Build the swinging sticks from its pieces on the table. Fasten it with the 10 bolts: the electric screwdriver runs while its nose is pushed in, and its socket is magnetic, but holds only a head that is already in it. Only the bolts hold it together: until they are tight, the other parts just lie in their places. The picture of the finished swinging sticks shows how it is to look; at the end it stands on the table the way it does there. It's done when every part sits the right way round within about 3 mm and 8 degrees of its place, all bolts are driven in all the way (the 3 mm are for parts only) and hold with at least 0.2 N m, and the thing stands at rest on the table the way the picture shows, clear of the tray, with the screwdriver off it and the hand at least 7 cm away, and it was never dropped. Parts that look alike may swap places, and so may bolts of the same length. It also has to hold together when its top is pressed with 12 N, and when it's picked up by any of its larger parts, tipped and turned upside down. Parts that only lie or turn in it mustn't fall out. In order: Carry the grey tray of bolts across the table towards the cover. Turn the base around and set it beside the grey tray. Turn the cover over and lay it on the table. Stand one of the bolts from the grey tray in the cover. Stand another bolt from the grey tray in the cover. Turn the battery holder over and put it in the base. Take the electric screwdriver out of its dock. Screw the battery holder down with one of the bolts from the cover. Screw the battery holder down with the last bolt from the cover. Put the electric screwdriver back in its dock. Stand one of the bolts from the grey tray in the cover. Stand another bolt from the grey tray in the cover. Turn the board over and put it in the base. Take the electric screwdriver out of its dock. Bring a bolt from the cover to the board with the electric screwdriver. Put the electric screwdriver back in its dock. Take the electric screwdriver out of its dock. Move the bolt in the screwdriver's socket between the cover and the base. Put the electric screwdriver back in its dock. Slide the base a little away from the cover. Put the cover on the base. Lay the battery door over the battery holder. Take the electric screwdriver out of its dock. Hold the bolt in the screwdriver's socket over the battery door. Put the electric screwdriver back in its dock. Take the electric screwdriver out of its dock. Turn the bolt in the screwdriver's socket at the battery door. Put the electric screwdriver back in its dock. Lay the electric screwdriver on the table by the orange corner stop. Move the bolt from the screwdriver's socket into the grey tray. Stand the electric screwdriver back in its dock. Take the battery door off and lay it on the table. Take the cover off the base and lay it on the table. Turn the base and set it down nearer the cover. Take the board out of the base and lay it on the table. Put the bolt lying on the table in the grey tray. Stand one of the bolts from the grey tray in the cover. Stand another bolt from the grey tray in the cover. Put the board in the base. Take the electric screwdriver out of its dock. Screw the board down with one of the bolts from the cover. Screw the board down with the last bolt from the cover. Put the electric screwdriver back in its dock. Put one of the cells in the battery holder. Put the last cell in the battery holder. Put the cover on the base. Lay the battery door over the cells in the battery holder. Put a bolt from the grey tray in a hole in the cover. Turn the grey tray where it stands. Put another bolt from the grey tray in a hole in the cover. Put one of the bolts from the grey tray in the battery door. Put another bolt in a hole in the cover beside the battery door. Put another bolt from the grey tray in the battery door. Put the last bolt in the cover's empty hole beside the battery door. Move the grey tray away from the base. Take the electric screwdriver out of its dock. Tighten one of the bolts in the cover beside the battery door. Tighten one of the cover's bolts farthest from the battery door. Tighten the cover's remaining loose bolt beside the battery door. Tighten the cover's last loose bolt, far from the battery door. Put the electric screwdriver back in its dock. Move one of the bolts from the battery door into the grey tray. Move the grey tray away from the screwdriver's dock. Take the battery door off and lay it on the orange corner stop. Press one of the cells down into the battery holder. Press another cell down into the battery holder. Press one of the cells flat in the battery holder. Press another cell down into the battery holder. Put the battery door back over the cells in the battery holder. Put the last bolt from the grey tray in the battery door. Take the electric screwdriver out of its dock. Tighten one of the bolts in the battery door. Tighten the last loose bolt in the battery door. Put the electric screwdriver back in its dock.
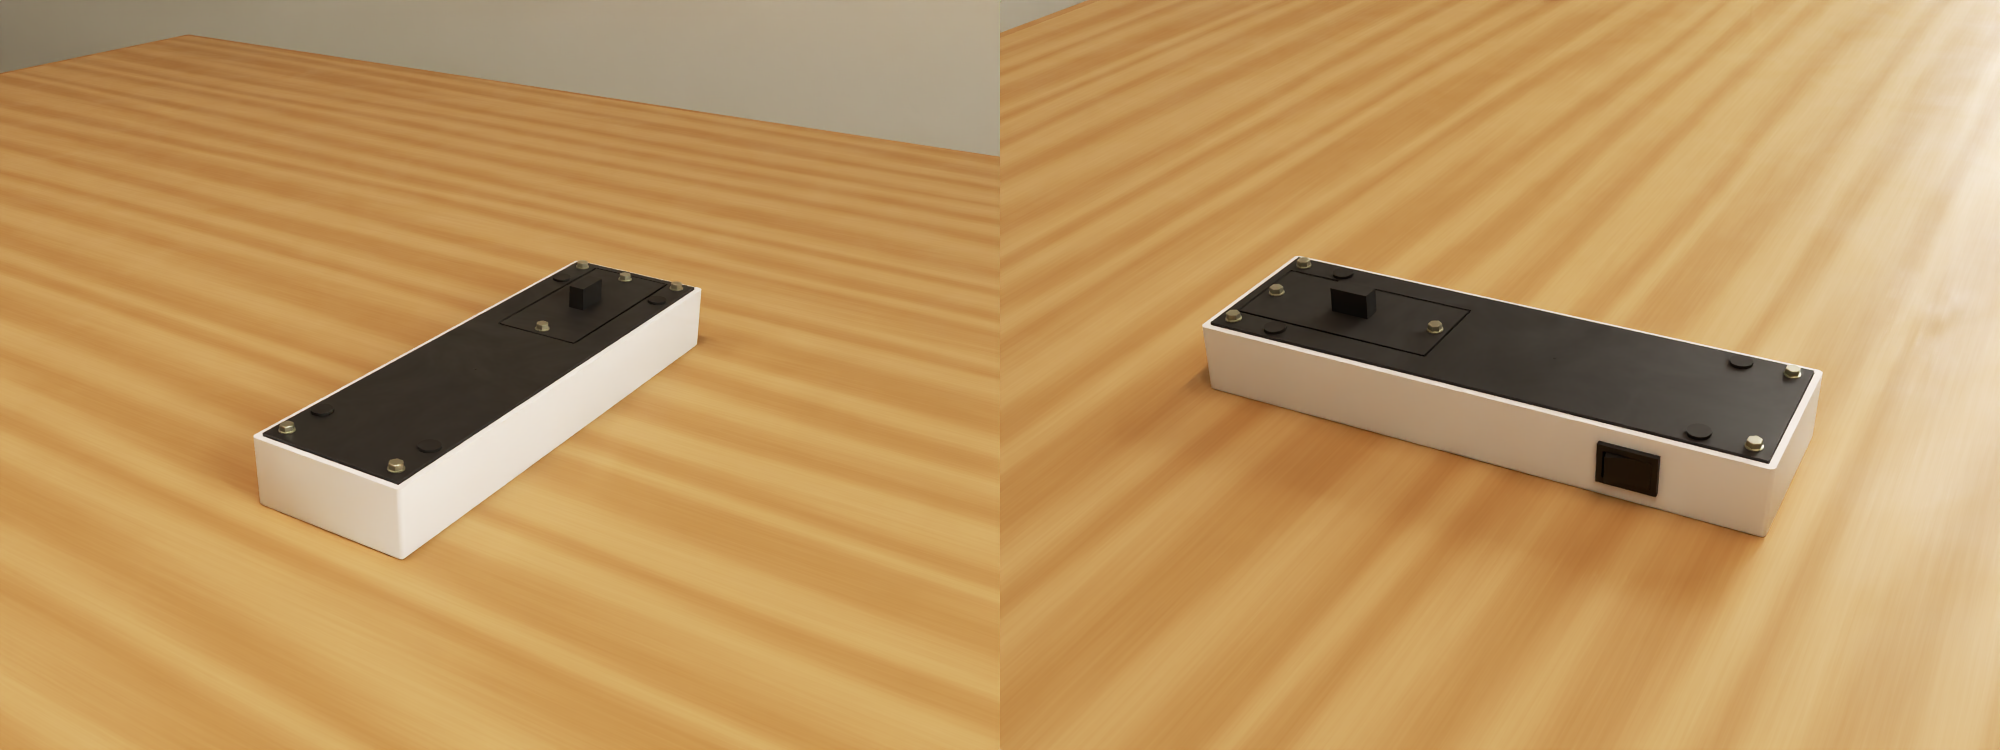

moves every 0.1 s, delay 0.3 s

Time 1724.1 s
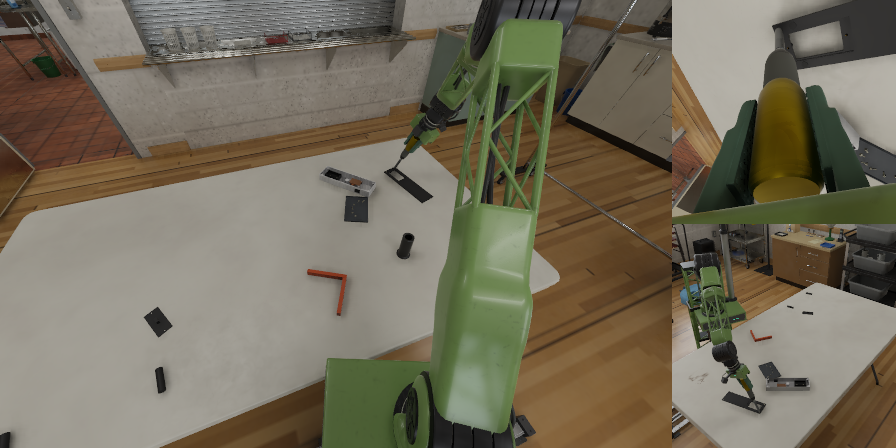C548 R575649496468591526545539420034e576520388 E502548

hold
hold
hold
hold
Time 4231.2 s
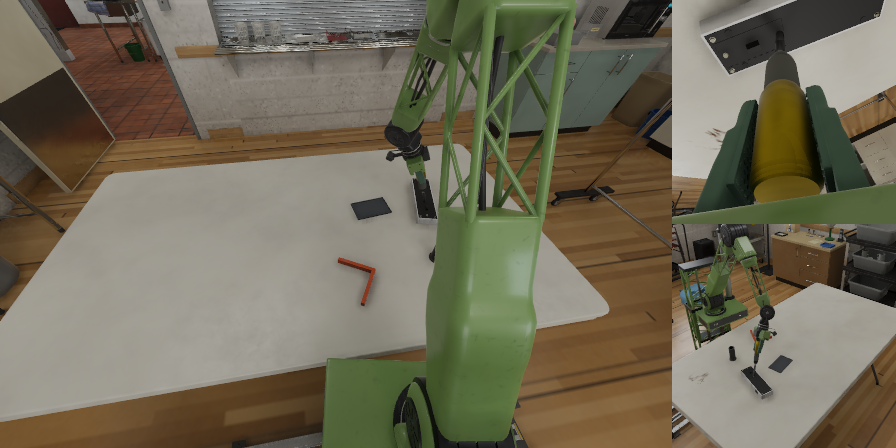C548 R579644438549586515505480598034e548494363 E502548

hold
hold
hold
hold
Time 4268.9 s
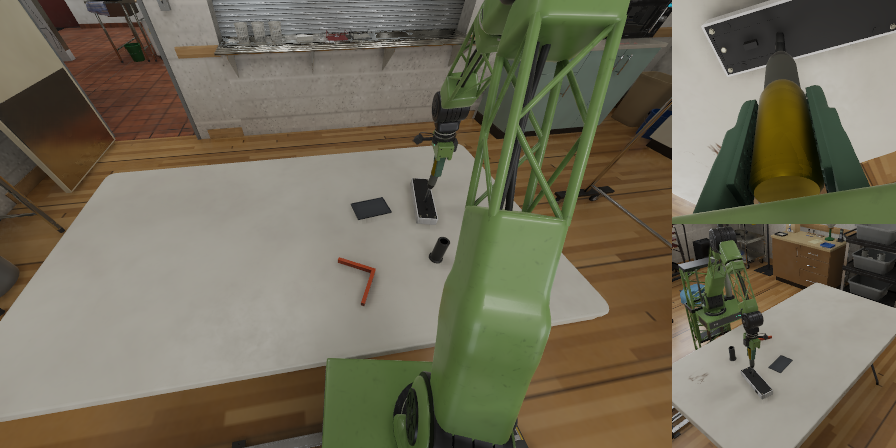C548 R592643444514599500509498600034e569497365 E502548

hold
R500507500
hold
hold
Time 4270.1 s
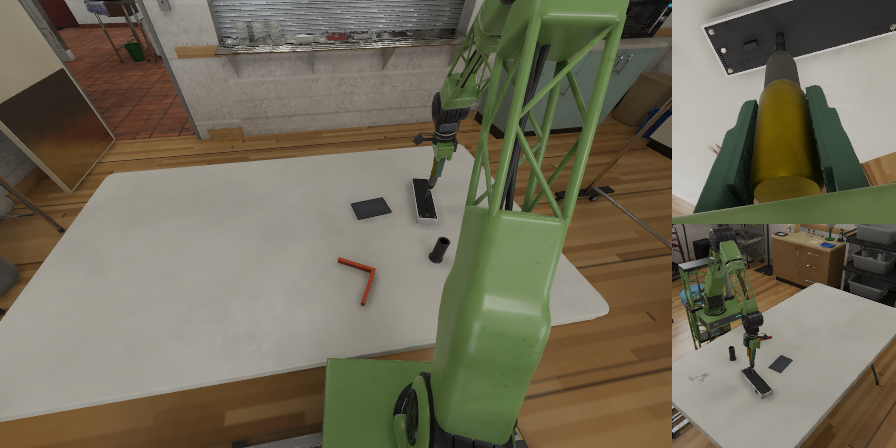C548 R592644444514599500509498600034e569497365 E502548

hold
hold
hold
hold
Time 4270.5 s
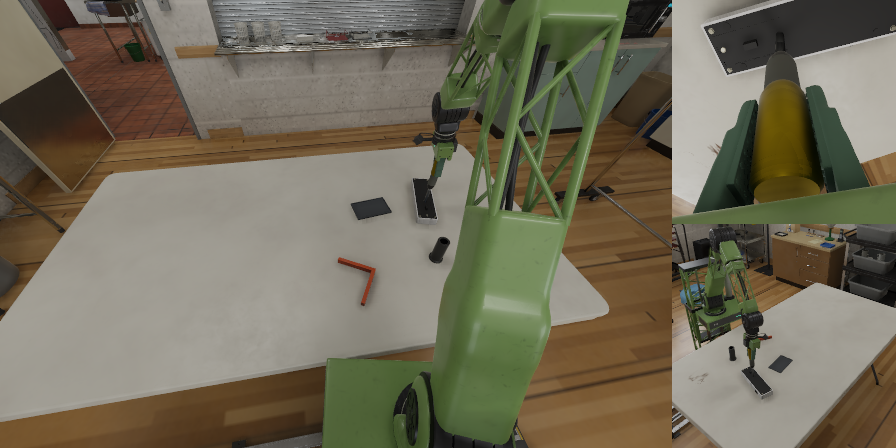C548 R592644444514599500509498600034e569497365 E502548

R500505500
R500501499
R499497500
R500498502498500501500
R501501505496500501500
R502500506496500501500
R501500506496500500500
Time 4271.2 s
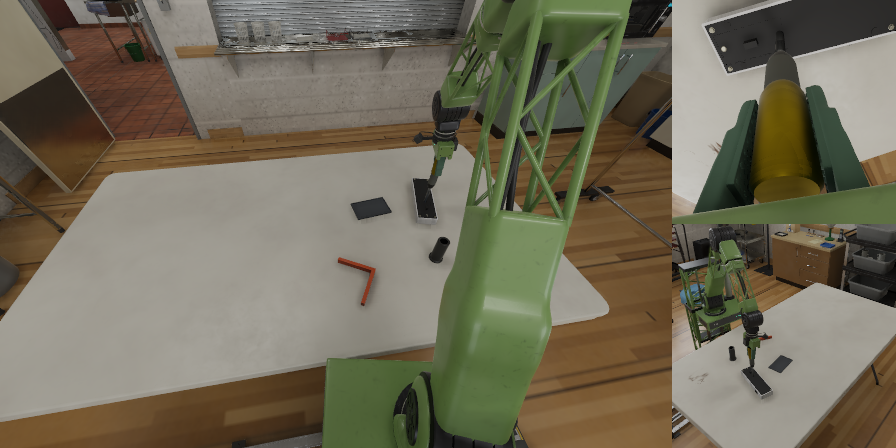C548 R592642444514599500509499600034e569496365 E502548

R501500509495500500500
R501500510495500500500
R501500511495500501500
R501500511495500500500
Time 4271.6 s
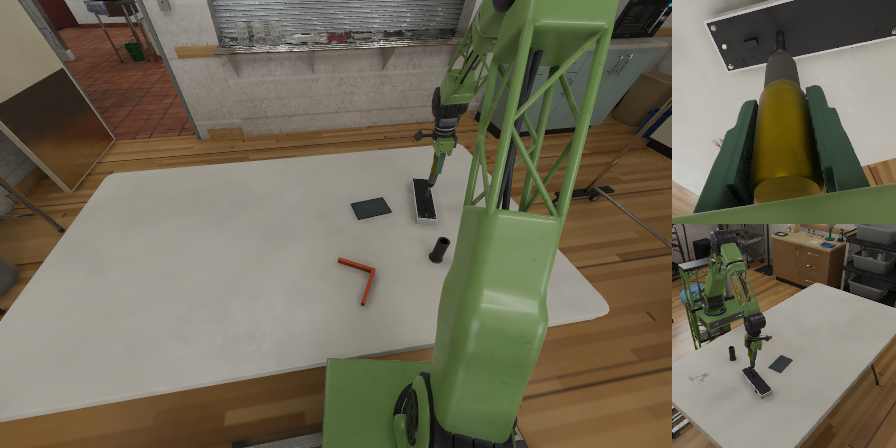C548 R592643446513599492509507599034e569500368 E502548

R501501511494500500500
R501501510494500501500
R502501509494500501500
R501500509494500500500
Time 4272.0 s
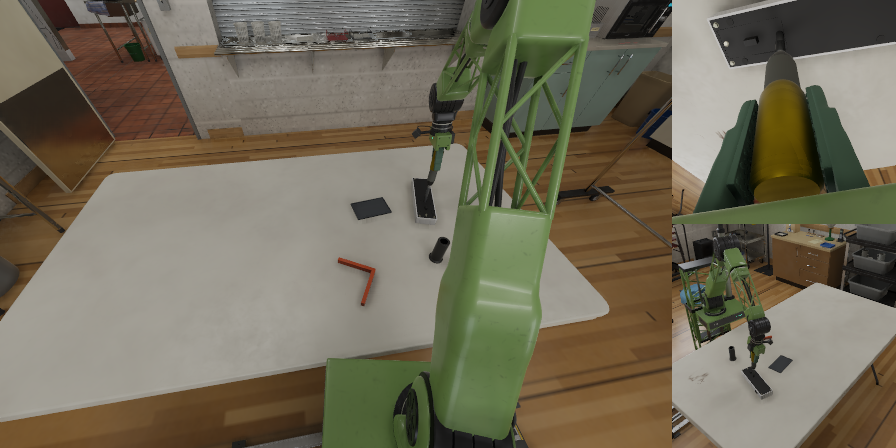C548 R592643450512597481508518598034e570505375 E502548

R501502509494500500500
R501503509494500501500
R501503509493500501500
R501503509493500501500
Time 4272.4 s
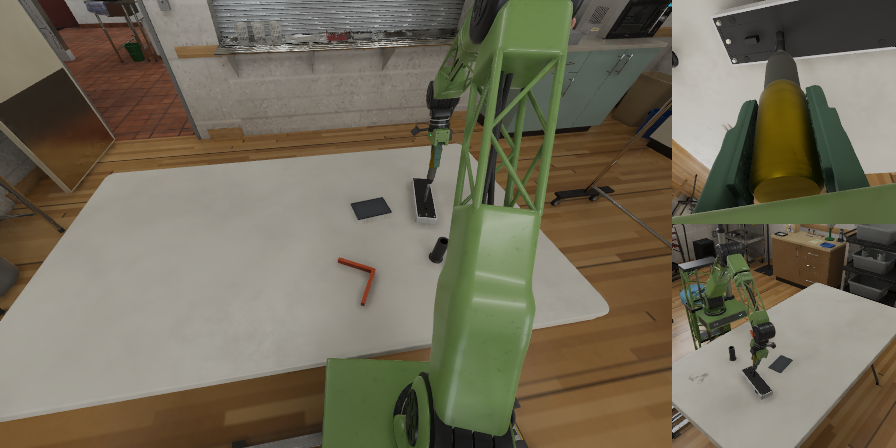C548 R593643454511595471508529595034e571512382 E502548

R501504510493500501500
R501504510493500501500
R501505510492500501500
R501505510492500500500
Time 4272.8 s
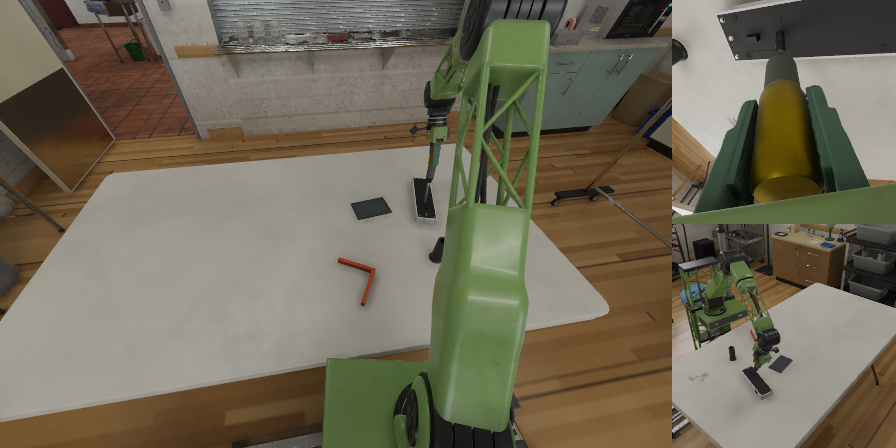C548 R593645458509591460507539592034e571520390 E502548

R501502508494500500500
R500498505497500500500
R500493499502500500500
R499487494506500500500
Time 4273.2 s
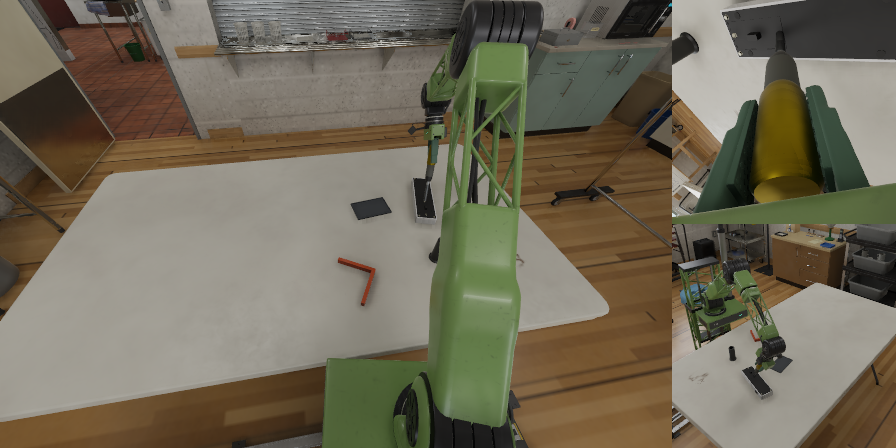C548 R594647462509586449507550586034e572530398 E502548

R499480488511500499500
R499477486513500498500
R499477488512500499500
R500483492508500500500
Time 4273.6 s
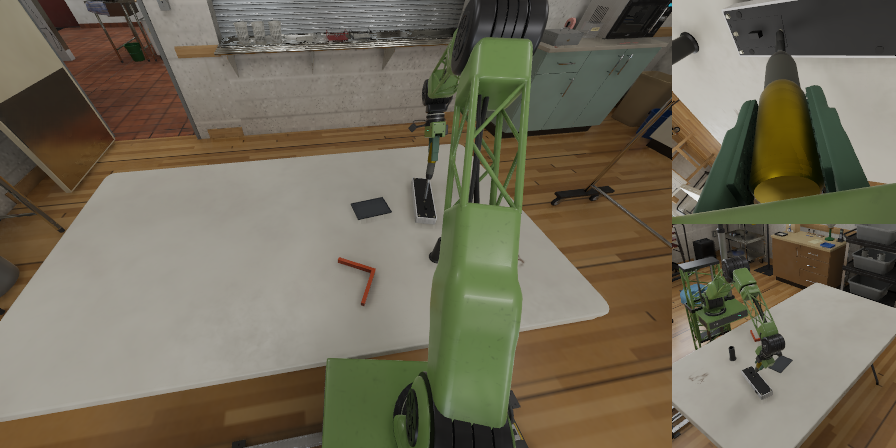C548 R594643461509588454507545589034e572528396 E502548

R500491496504500500500
R499495498502500500500
hold
hold
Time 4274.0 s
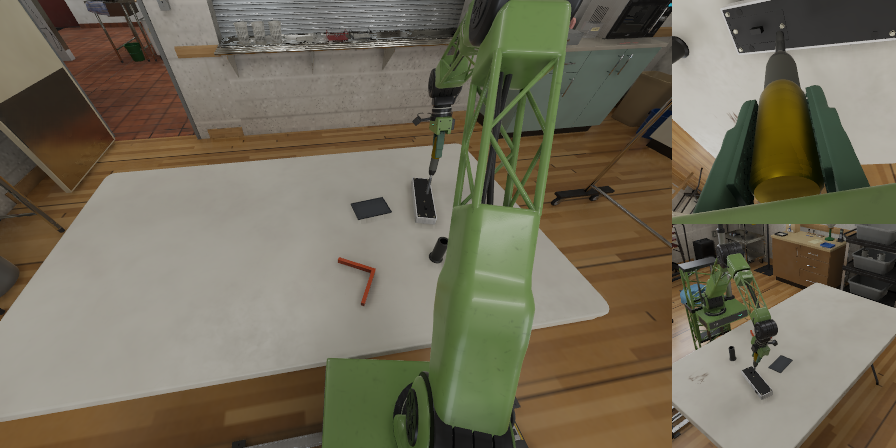C548 R594635457510594469508531595034e571513383 E502548

hold
hold
hold
hold
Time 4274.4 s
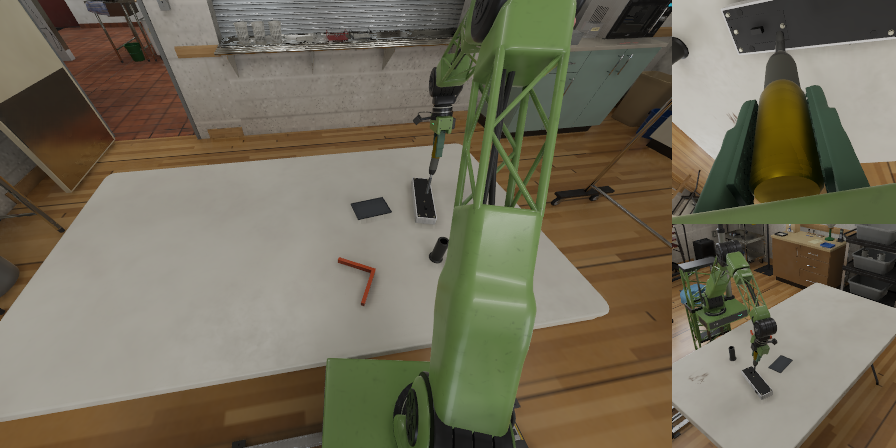C548 R593634457510595470508530595034e570511381 E502548

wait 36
R499499494501500500500
R497499485504500499500
R495498475507500499500
R493498467509500499500
R492499462510500499500
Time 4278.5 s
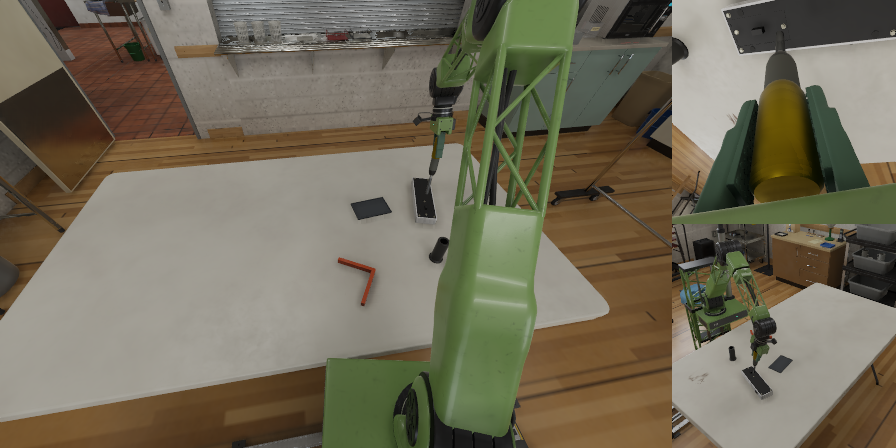C548 R593635455511595471508528596034e570510380 E502548

R491499460510500499500
R492500462510500499500
R494499464509500500500
R496497472507500500500
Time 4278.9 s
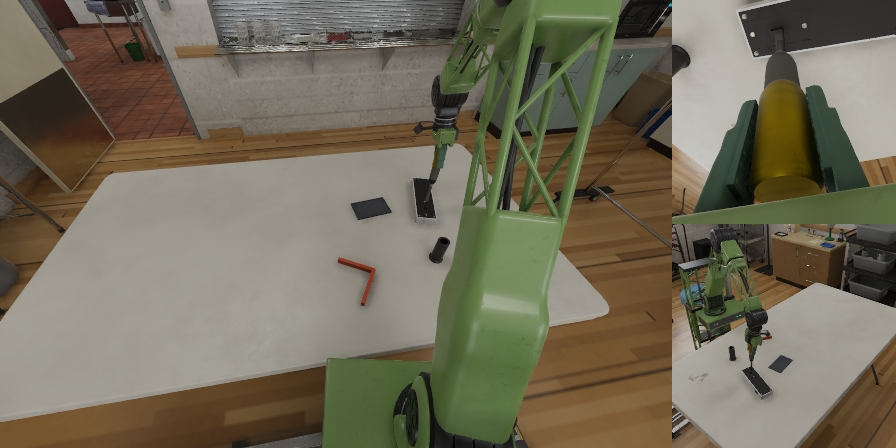C548 R590635440513598486508513599034e568498366 E502548

R497496482504500500500
R497497490502500500500
R499498495
hold
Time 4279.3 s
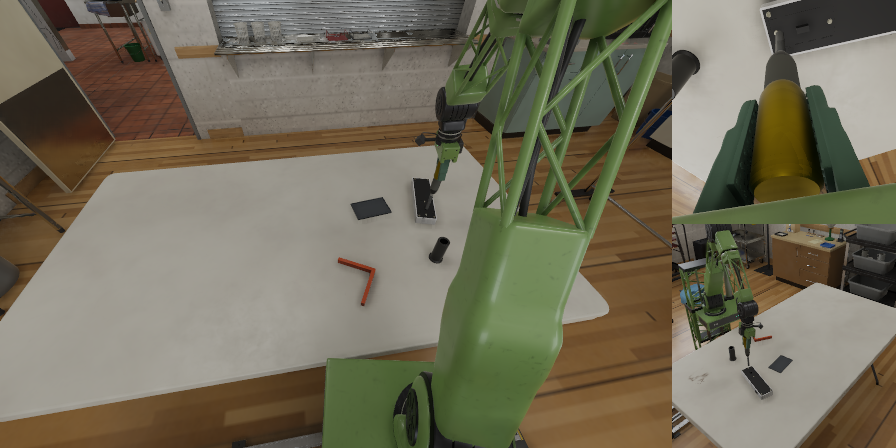C548 R588635426513599498509500600034e566487352 E502548

R500499500
hold
hold
hold
hold
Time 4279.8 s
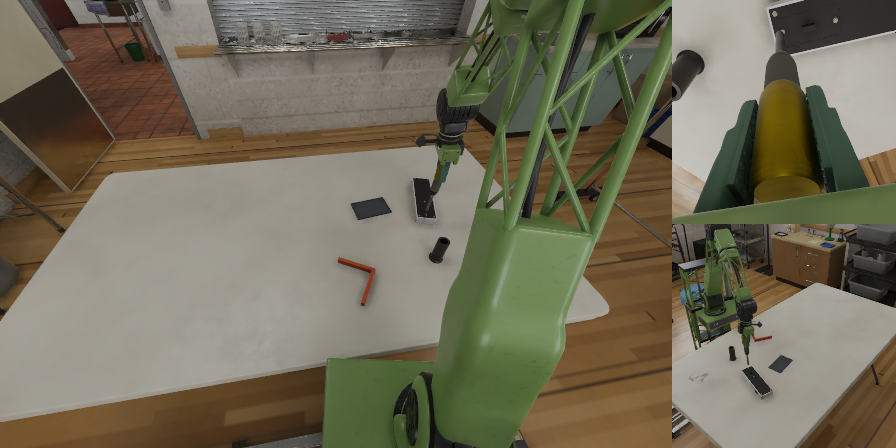C548 R587634424513599500509499600034e565485348 E502548

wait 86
R498500501500501498500
R494502504498504495500
R490505507495506492500
R487508509493507489500
R485508511493508487500
R483508514493509486500
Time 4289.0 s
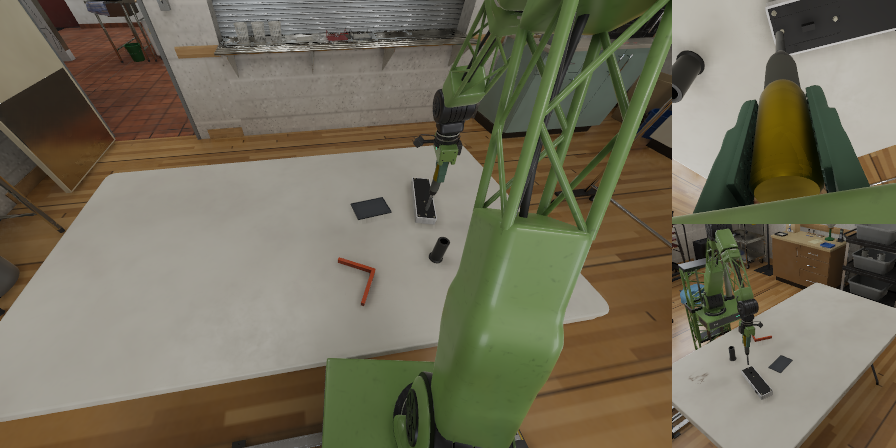C548 R586635425517599498511500599034e564486350 E502548

R482508513494509486500
R483507511495508487500
R486504508496506489500
R491504506497504492500
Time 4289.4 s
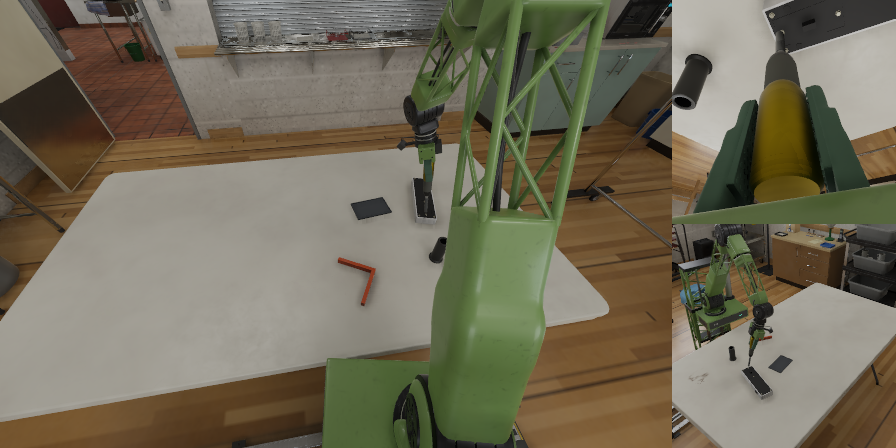C548 R580639430533593484524508597034e555493362 E502548

R494503503498502496500
R497500502499501498500
R499500501
hold
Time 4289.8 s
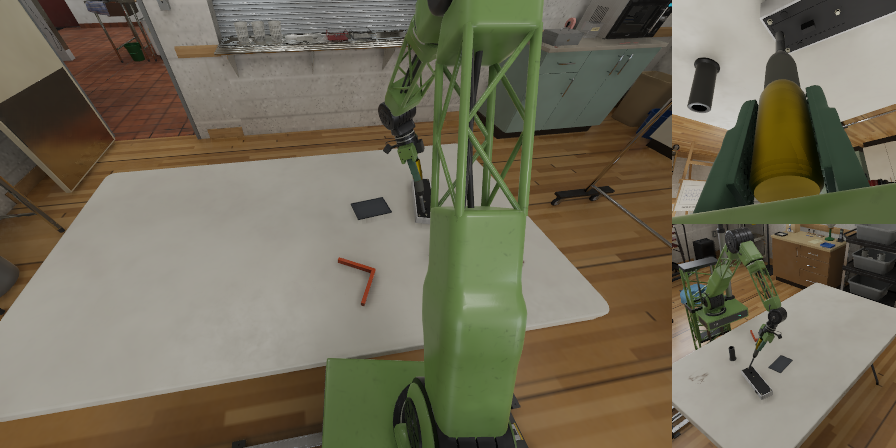C548 R574641433546585474535509593034e547501372 E502548

hold
hold
R499499500
hold
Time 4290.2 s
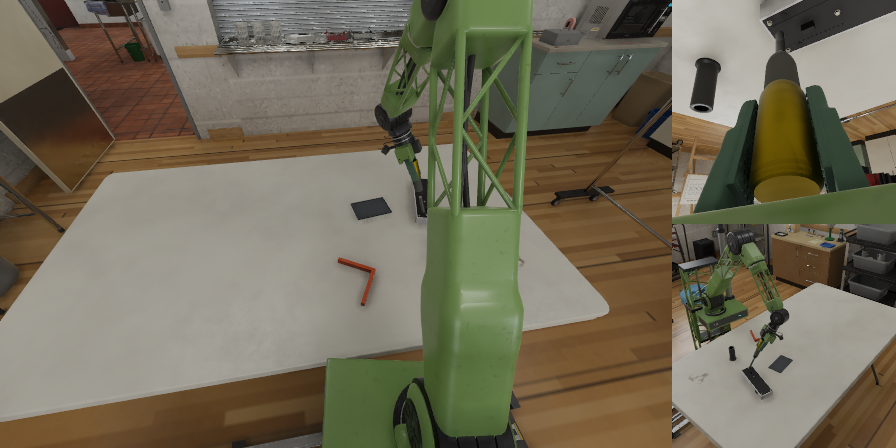C548 R573642434547584473536509593034e546502374 E502548

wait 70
R501500499
R506501498
R509502498
R506501499
R502500499
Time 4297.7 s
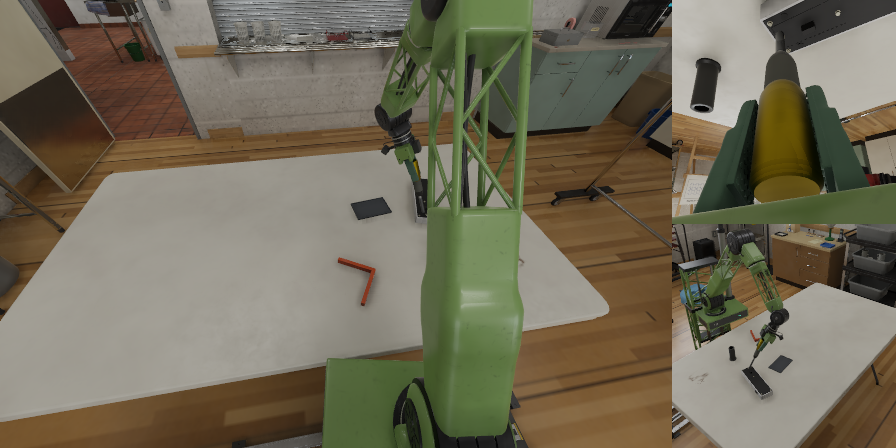C548 R573642434547584473536509593034e546502373 E502548

hold
hold
hold
hold
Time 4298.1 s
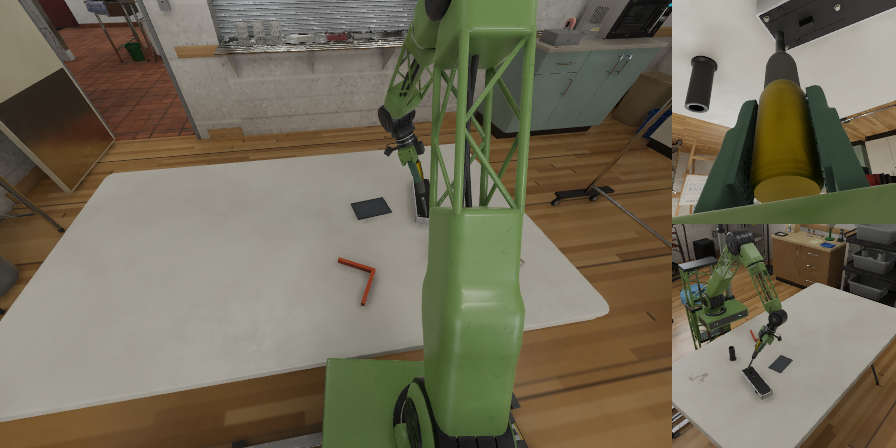C548 R576643433547584473536509593034e547502374 E502548

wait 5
R501500500
hold
R501500501
hold
hold
hold
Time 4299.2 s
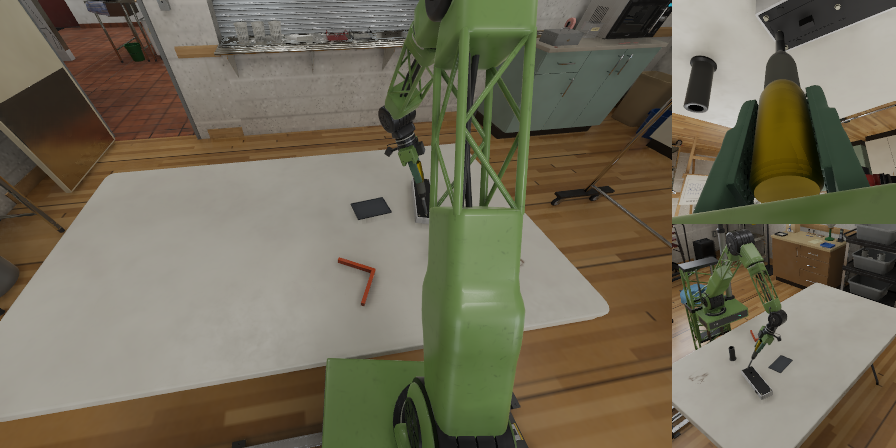C548 R576643433547584473536509593034e547502374 E502548

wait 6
R499499499
hold
hold
hold
hold
hold
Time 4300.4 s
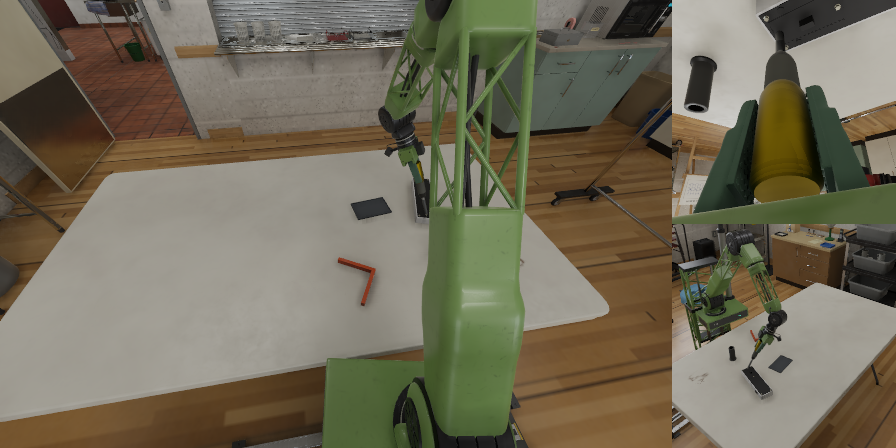C548 R576643433547584473536509593034e547503374 E502548

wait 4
R499500500
R499501500
R500502500
hold
R501501500
R501501500
R501502500
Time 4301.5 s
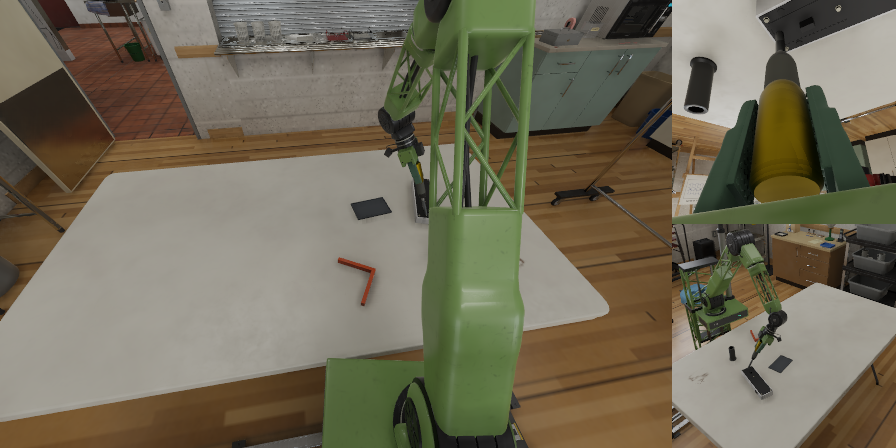C548 R576644433548584473536509593034e547503374 E502548

R501501500
R501499500
hold
R500501500
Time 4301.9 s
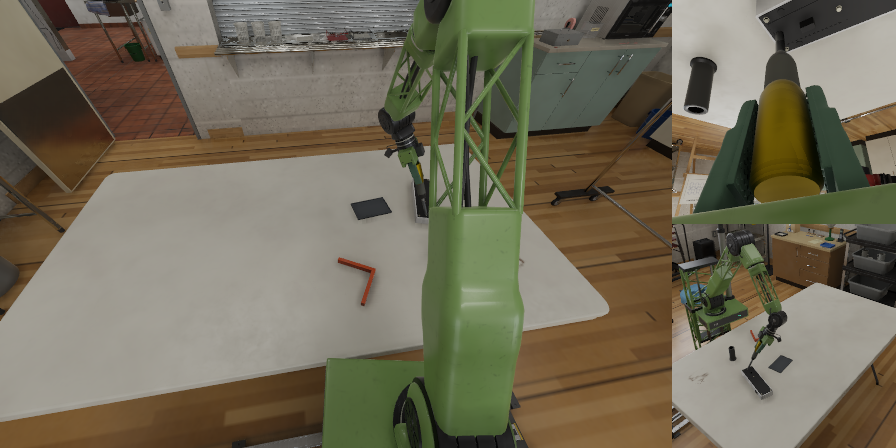C548 R576644433547584473536510593034e548503375 E502548

R500501500
hold
hold
hold
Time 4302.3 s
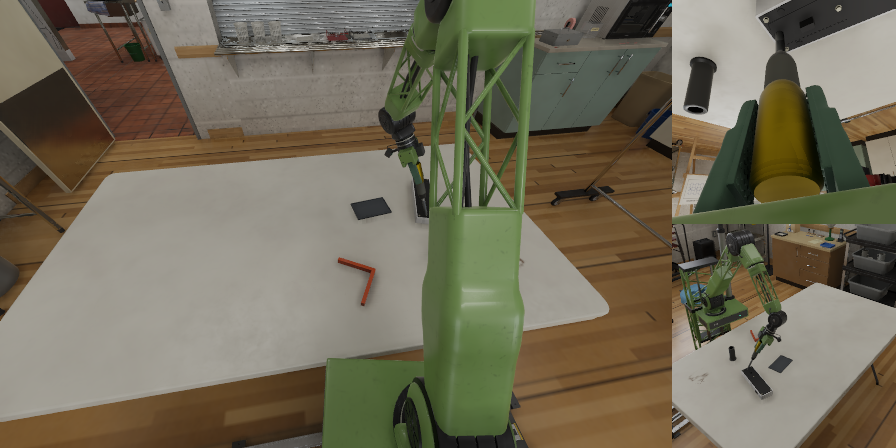C548 R576644433547584473536510593034e548503375 E502548

hold
hold
hold
hold
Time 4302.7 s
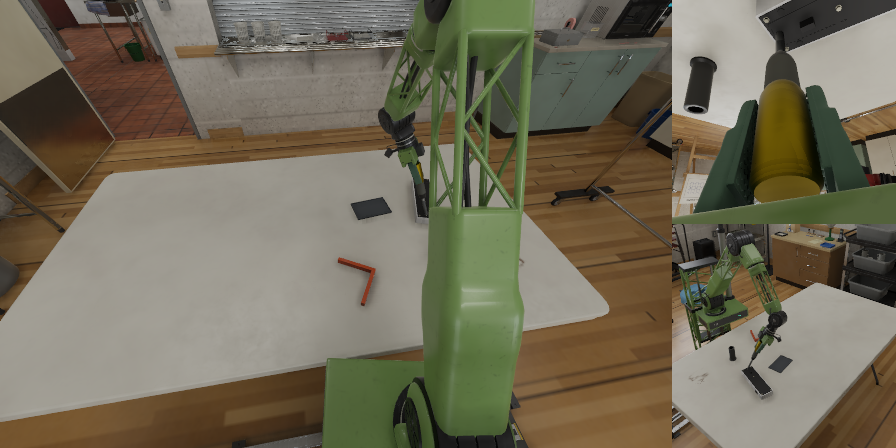C548 R576644433548584473536510593034e547503375 E502548

hold
R500499500
R499497501
R498495501
R497494501
R496495502
R494495503
R495496502
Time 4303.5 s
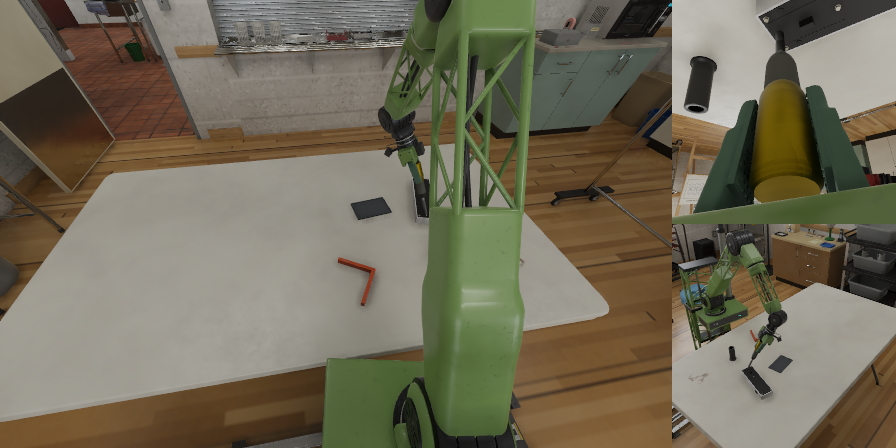C548 R576643433547584473536509593034e547503374 E502548

R498497501
hold
hold
hold
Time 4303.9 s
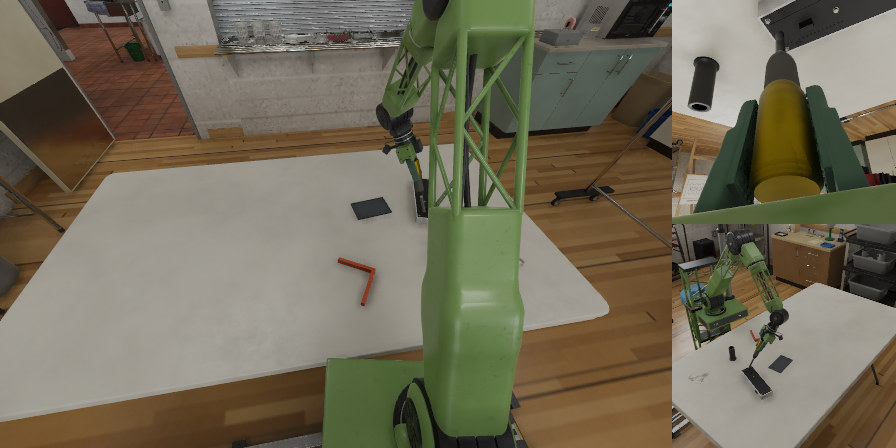C548 R574641434547584473536509593034e546502373 E502548

hold
hold
hold
hold
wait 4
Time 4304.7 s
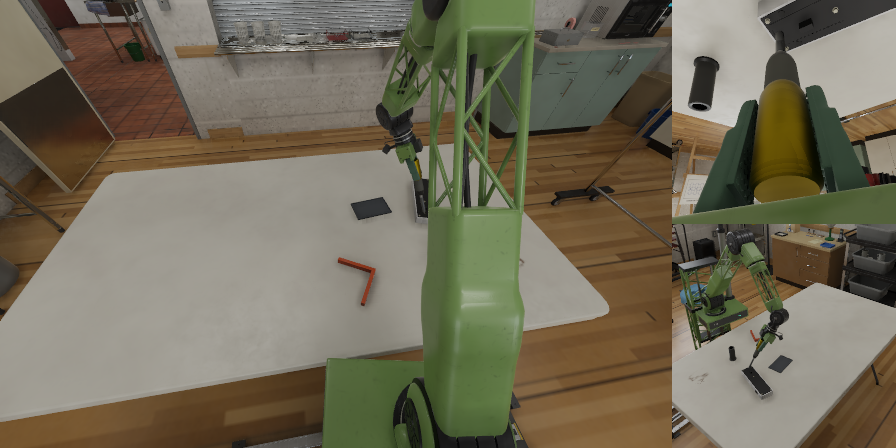C548 R574641434547584473536509593034e546502373 E502548

hold
hold
hold
hold
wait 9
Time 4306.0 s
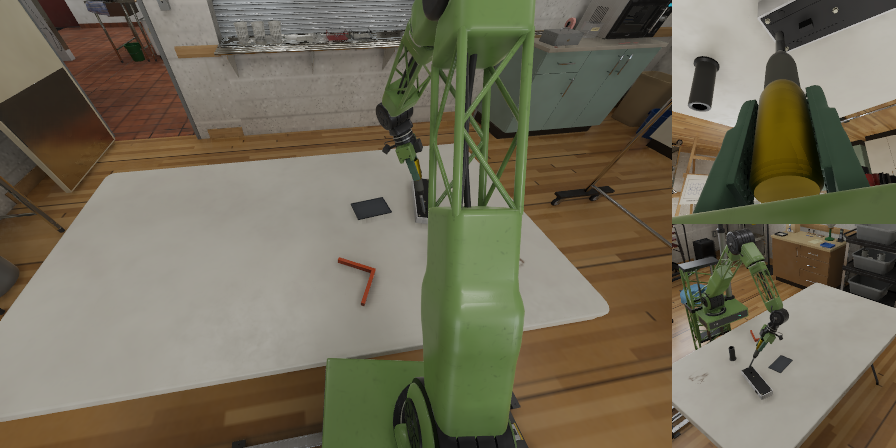C548 R574641434547584473536509593034e546502373 E502548

hold
hold
hold
hold
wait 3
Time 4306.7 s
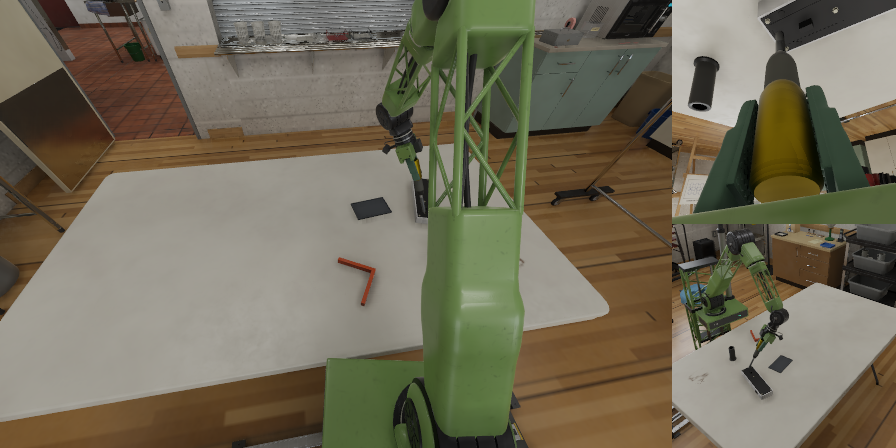C548 R574641434547584473536509593034e546502373 E502548

hold
hold
hold
hold
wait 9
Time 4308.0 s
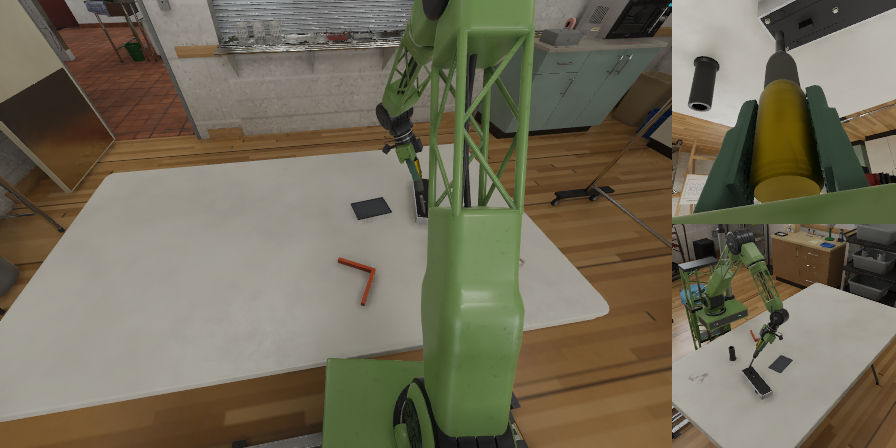C548 R574641434547584473536509593034e546502373 E502548

hold
hold
hold
hold
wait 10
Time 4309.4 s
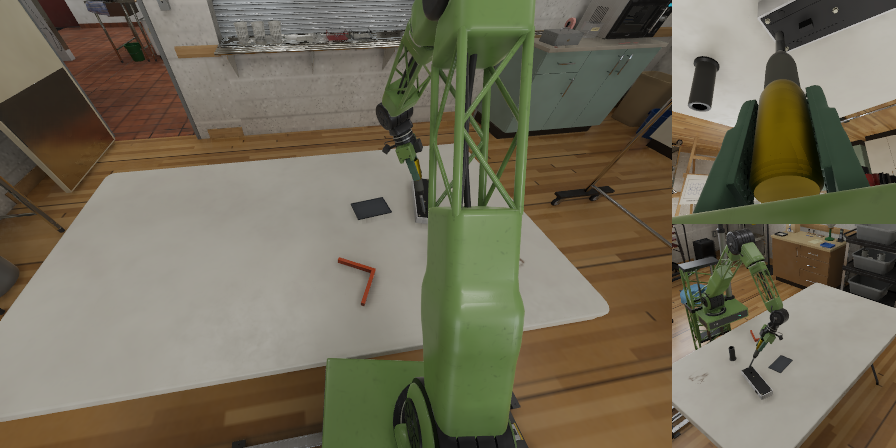C548 R574641434547584473536509593034e546502373 E502548

hold
hold
hold
hold
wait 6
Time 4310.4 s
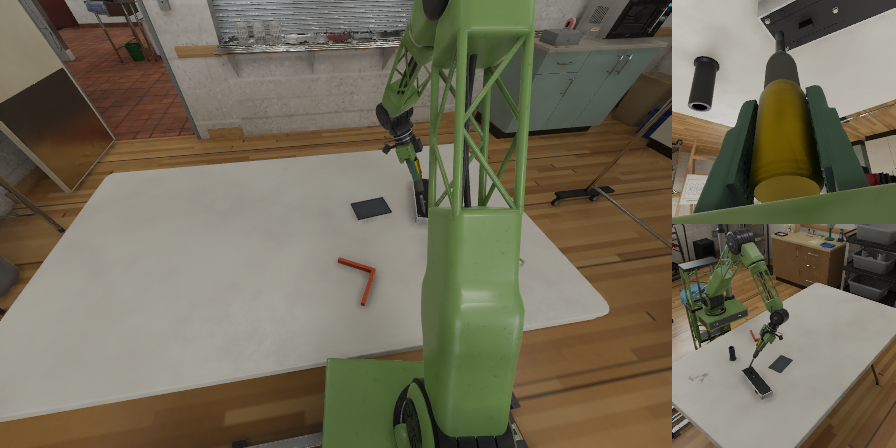C548 R574641434547584473536509593034e546502373 E502548

hold
hold
hold
hold
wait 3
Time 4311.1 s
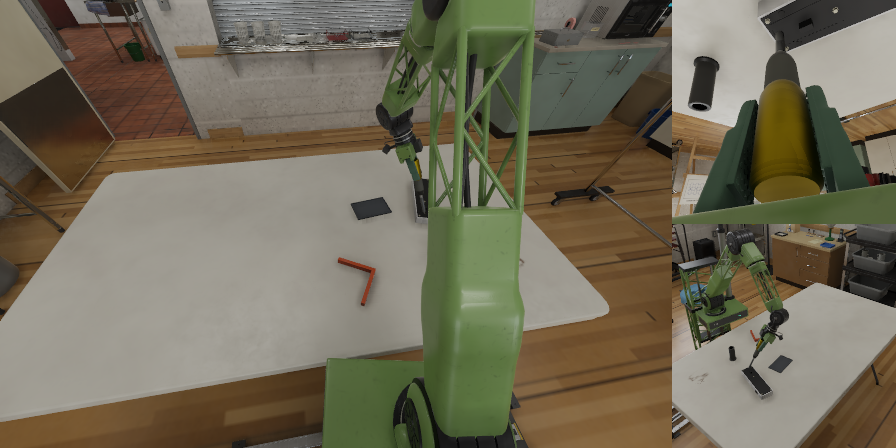C548 R574641434547584473536509593034e546502373 E502548

R502496498501499502500
R506493496502497505500
R511492493504495509500
R514494490505494512500
R517494487506493514500
R518493487508492515500
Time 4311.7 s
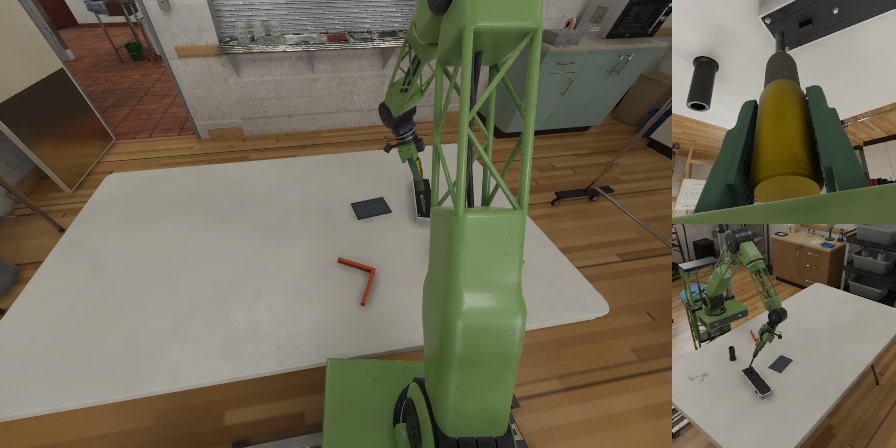C548 R575640433545586475534509594034e548500371 E502548

R517493487508492513500
R514493488506493511500
R510495492504495509500
R507496495503497506500
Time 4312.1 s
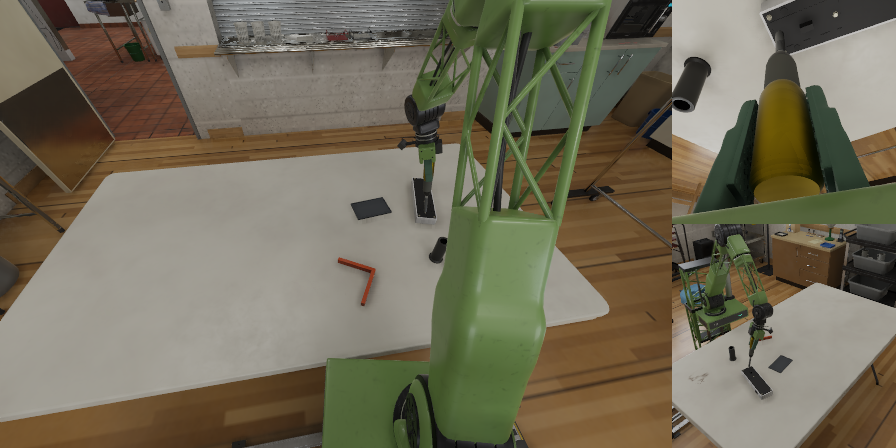C548 R582638428528595489522505598034e558491359 E502548

R504498497502498503500
R502499499501499501500
R501499500
hold
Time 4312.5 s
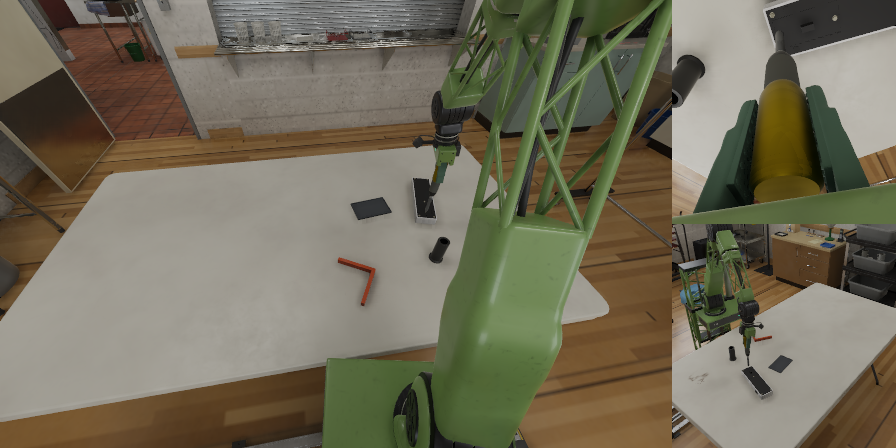C548 R587636425515599498513500599034e565486350 E502548

hold
hold
hold
hold
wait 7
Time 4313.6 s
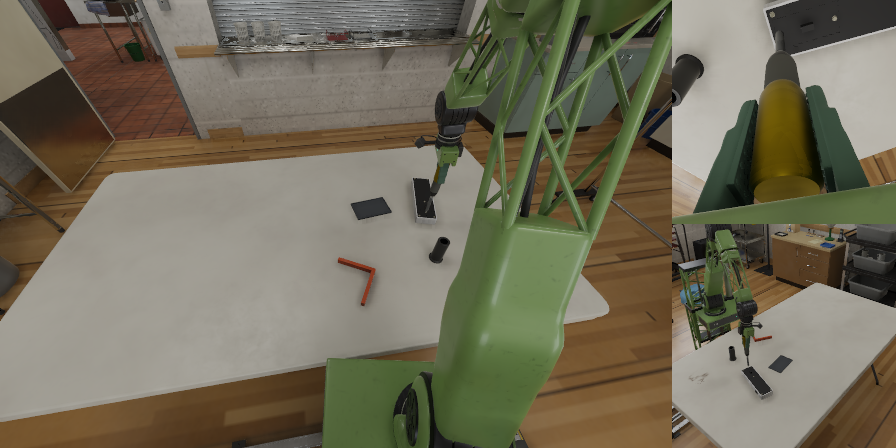C548 R587636424514599499512499599034e565486350 E502548

hold
hold
hold
hold
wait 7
